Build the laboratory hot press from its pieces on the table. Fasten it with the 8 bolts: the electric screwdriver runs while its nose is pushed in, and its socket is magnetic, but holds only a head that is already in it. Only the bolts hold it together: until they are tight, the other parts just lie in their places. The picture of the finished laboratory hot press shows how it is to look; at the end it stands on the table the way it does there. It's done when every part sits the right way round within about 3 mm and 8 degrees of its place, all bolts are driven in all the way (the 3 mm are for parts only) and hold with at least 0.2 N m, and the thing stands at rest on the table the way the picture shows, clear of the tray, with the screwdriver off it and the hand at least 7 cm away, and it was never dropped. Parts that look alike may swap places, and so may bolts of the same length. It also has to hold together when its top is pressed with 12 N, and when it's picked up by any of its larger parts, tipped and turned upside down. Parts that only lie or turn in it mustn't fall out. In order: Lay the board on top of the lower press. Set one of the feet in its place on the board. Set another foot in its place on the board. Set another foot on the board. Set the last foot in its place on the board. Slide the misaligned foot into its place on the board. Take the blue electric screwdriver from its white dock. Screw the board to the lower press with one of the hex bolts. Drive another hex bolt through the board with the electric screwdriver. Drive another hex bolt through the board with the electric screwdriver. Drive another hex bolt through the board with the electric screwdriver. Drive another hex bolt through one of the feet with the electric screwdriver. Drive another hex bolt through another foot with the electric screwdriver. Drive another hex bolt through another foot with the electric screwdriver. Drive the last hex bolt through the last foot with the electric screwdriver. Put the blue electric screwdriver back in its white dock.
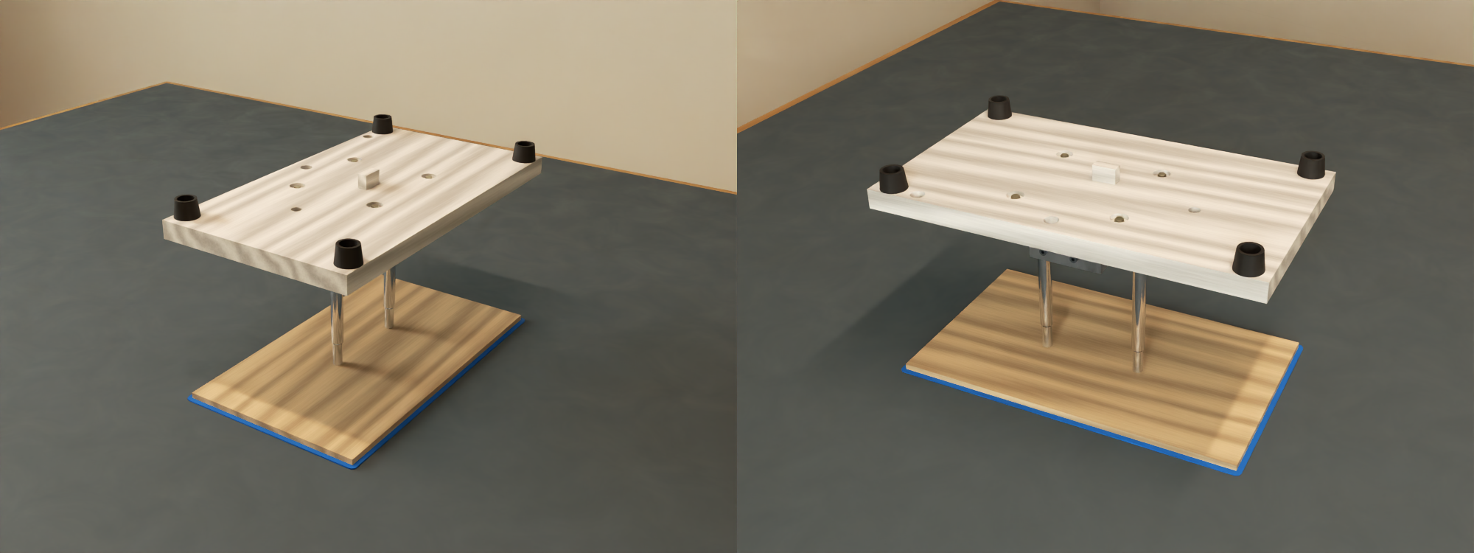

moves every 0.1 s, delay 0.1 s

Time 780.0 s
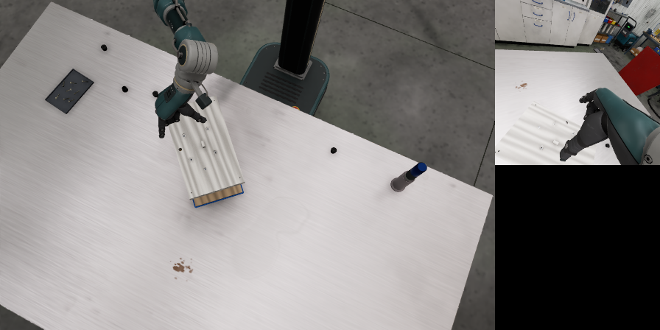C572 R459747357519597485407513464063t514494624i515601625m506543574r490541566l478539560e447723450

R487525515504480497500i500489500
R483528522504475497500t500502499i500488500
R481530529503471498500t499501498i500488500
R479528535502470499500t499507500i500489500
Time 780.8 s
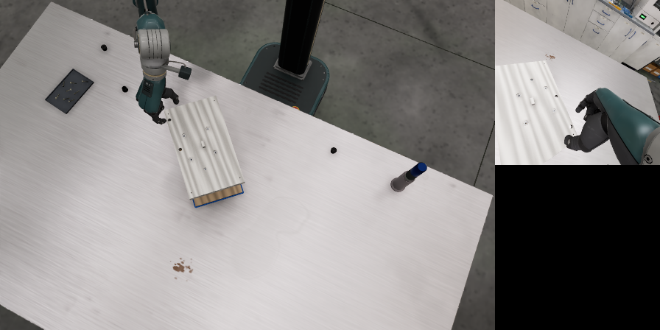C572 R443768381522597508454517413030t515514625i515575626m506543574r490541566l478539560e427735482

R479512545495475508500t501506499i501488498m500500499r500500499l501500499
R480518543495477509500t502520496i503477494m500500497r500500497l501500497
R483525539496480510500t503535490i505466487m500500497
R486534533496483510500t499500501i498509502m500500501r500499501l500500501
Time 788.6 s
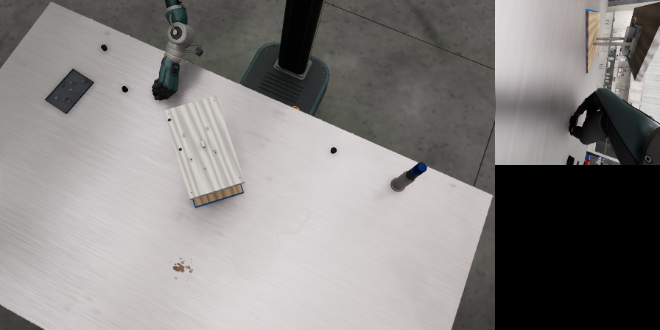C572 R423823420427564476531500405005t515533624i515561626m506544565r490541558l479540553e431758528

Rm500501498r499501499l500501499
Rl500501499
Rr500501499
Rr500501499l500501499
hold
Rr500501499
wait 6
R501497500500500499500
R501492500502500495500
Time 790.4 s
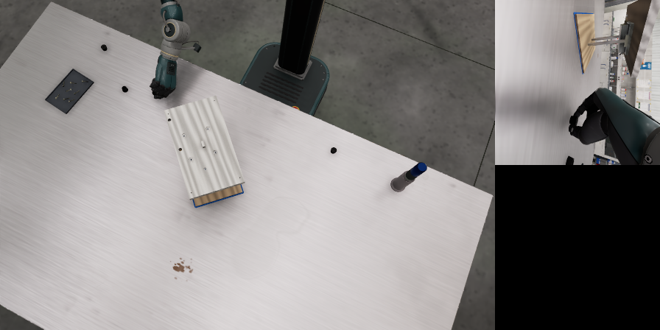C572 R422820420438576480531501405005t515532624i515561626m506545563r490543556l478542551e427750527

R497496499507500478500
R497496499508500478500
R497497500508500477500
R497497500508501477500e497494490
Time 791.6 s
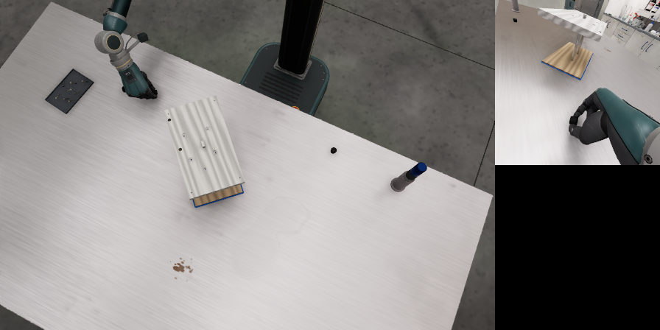C572 R420820419537592513532501405005t515533624i515561626m506545563r490543556l478542551e427751503

R500504501504500487500
R500503501503500491500
R500502501
hold
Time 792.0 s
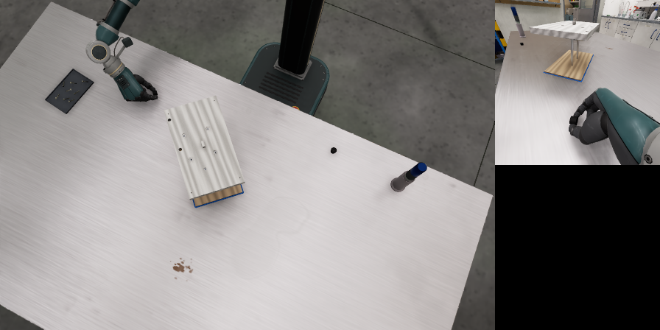C572 R420821419553583518532500405005t515533624i515561626m506545563r490543556l478542551e430754494

hold
hold
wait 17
R502500501
R502501500
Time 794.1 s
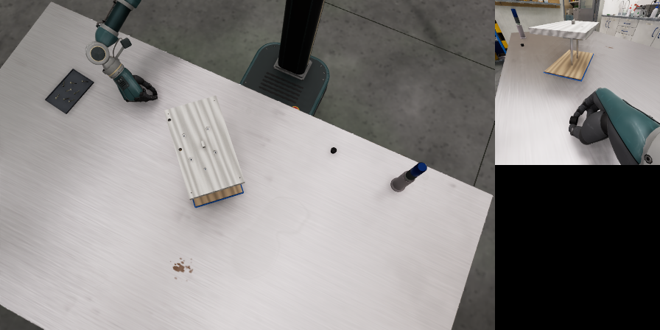C572 R420821420553583518532501405005t515533624i515561626m506545563r490543556l478542551e430754494

R502502500
R502502500
R502502501t500505499i501494499
Rt500501500i500499500
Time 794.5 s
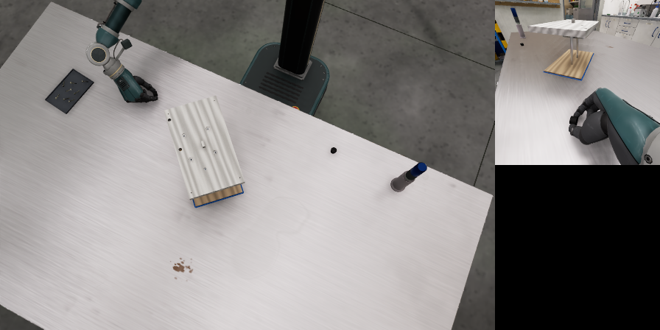C572 R420822419553583518532500405005t515532624i515561626m506545563r490543556l478542551e430755493

Rt500499500i500501500
Rt500498500i500501500
Rt500497500i500502500
Rt500497500i500502500
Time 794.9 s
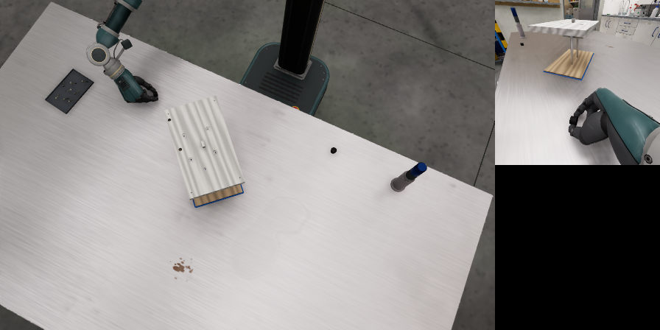C572 R420822419553583518532500405008t515531625i515563626m506545563r490543556l478542551e430755493

Rt500494500i500506499m500500502r500499502l500499502
Rt499494500i499506499m500497504r500499503l500499503
Rt499494500m500499507r500498507l501498506
Ri499501500m500500506l500499503
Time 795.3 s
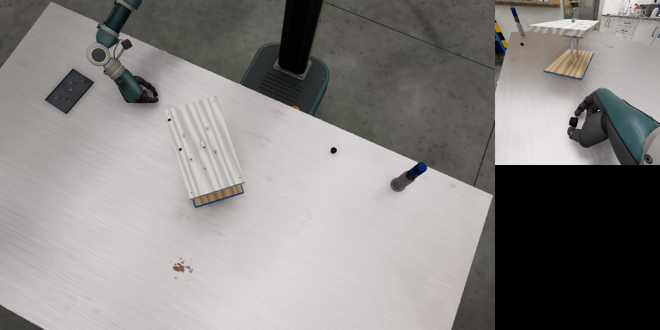C572 R420823419553583518532501405015t515526624i515569625m506543567r490541559l478541554e430755493

Ri500499500m500501505
Rm500500505r500500502l500500502
Rt500502500i501498500r500500503l501499504
Rt500508499i501494499m500500501r500500501l501499502
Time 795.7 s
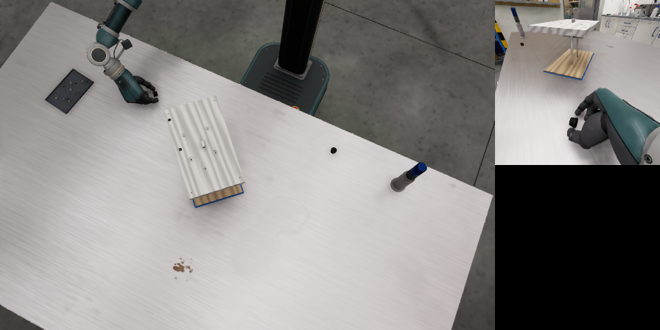C572 R420823419553583518532501405016t515524624i515568625m507543573r490540564l478540557e430755493

Rt501510498i501492498m500500497r500500497l501500498
Rt499500500i500501500m500500499r500500499l501500500
Rt500496501i499504501m500500502r500500502l500500502
Rt499494501i499505501m500500502r500500502l500499502
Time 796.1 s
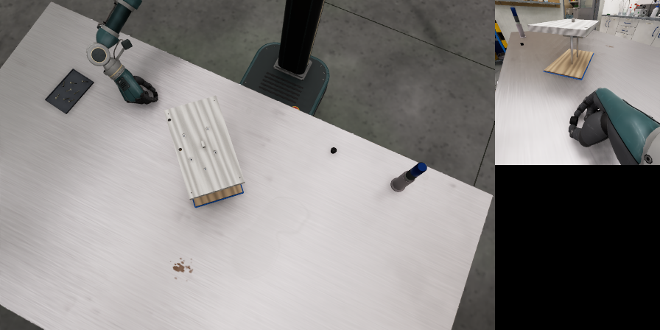C572 R420823419553583518532501405011t515529624i516566625m507543572r490540564l479539558e430755493

Rm500501502r500500502l500500502
Rt500497500
hold
hold
Ri500499500
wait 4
Rt499500501
hold
hold
Rt499500500
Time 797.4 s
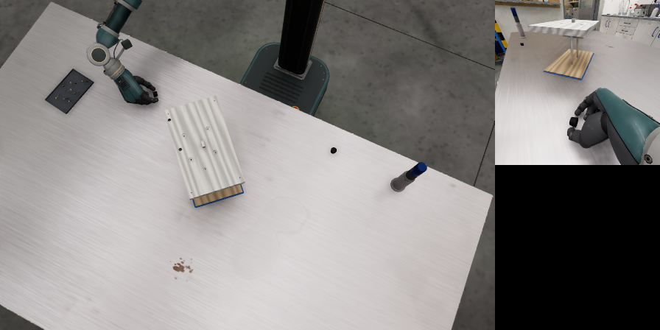C572 R420823419553583518532501405015t515525624i515568625m507544574r490540566l479539560e430755493

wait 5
Rt499500499
hold
hold
Rt499501500
hold
hold
R502499501500500501500t499498500i500503500
R502498501498500505500
R503498501496500510500t499497500i500502500
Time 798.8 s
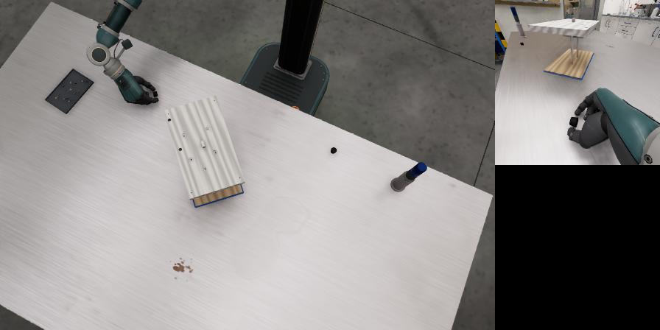C572 R420822419550585517532501405017t515525624i515570625m507544574r490540566l479539560e430754495

R504498502495500516500
R505497503493500520500
R506497503492500525500t500499500
R506497503491500527500
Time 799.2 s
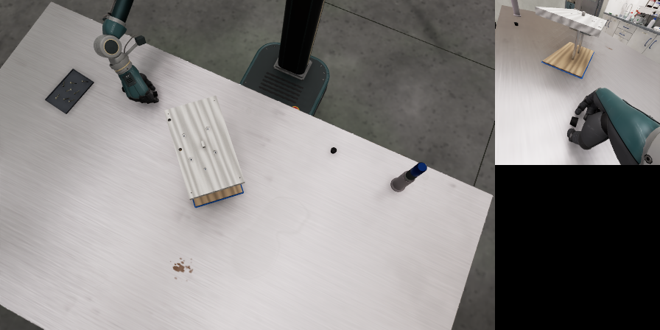C572 R421822420525596510532502405019t514523624i515570625m507544575r490540566l479539560e426749509

R507497503490500528500
R507498503490500528500
R508498502491500525500e496484516
R507499501492499522500
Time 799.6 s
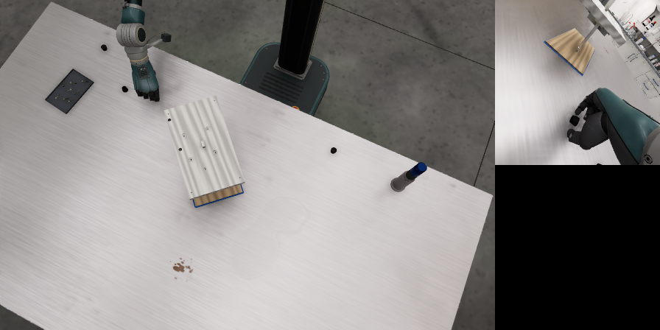C572 R422822420486599497531502405019t515523624i515570625m507544575r490540566l479539560e424743519

R506500501492499521500
R506502503492500522500e506514514
R505501502492500522500e510524516
R505502502492500523500e514531515
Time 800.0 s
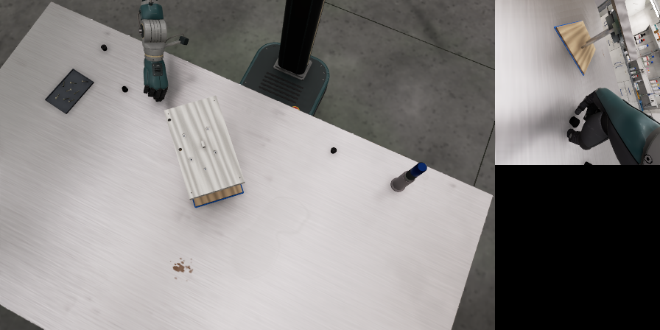C572 R423822421457589486531501405019t515523624i515570625m507544575r490540566l479539560e426747525

R504502501492500525500
R504503501492500524500
R503502501493500521500
R502502501494500515500
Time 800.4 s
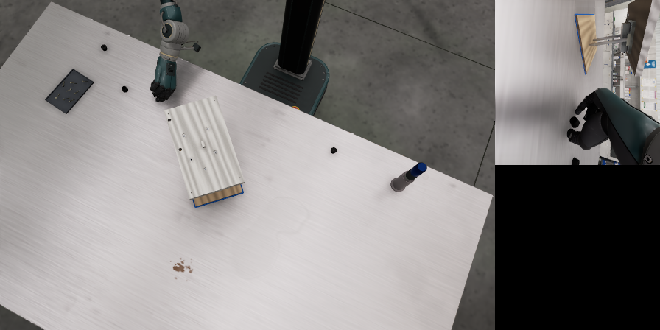C572 R423823421432570478531501405019t515523624i515570625m507544575r490540566l479539560e432758529

R501501501496500511500t501501500
Rt501505500i500496500
R501499500499500503500t500505500
Ri500496500
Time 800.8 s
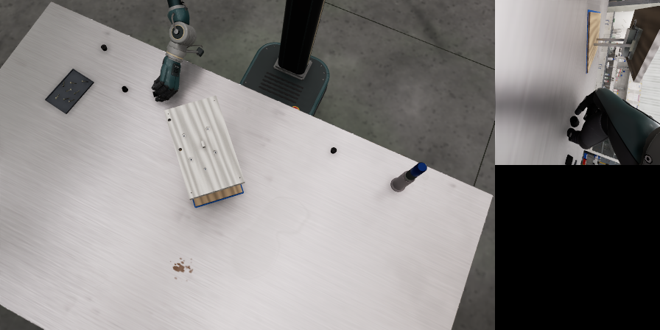C572 R423823421425562475531500405014t515526624i515568625m507544575r490540566l479539560e434762530

Rt500504500i500496500
Rt500504500i500496500
Ri500496500
Rt500504500i500496500
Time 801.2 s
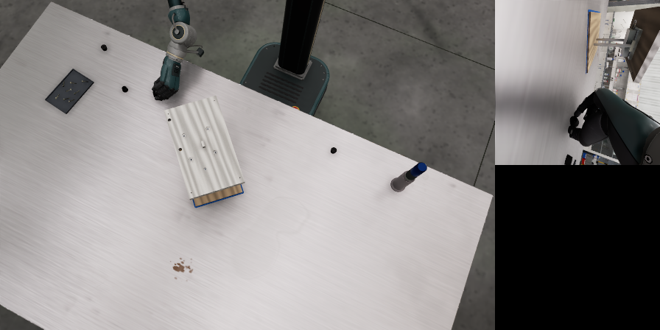C572 R423823421425561475531500405008t515531624i515563625m507544575r490540566l479539560e434762530

Ri500496500
Rt500501500i500497500
Rt500503499i501496499m500500499l500500499
Rt500508497i501492497m500500497r500500497l500500497
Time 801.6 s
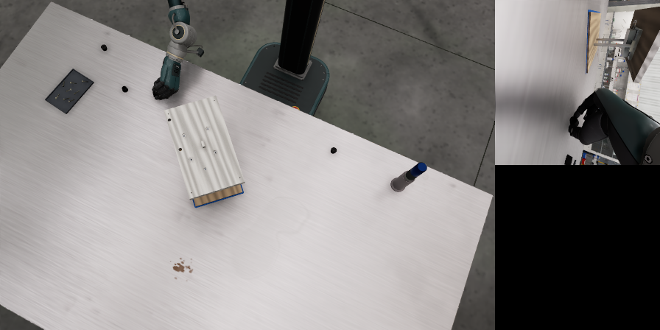C572 R423823421425561475531500405006t515531624i515561626m507544574r490540566l479539560e434762530

hold
Rt501509498i501492498m500500497
Rm500500497r500500497l501500498
Rm500500497l501501498
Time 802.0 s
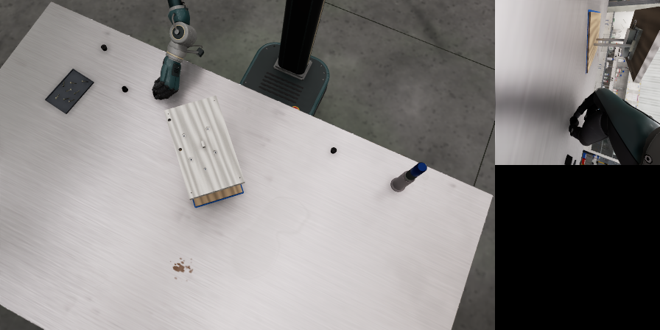C572 R423823421425561475531500405005t515532624i515561625m507544571r490540562l479539557e434762530

Rm500500497r500500497l501501498
Rm500500497r500500497l500500498
Rm500500497l500500498
Rm500500497r500501497l500500498
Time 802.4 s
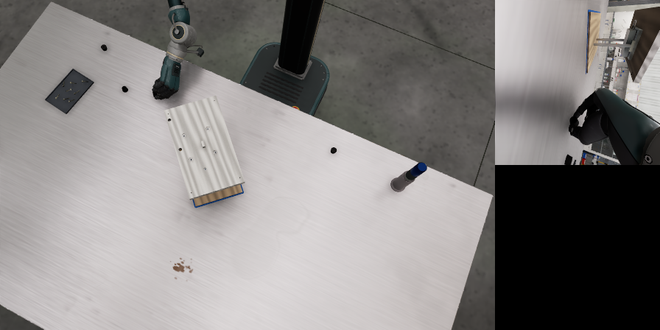C572 R423823421425561475531500405005t515533624i515561626m507544567r491540559l479540554e434762530

Rm500500497l500501498
Rm500500497
Rr499501499l500501499
Rm500501498l500501499
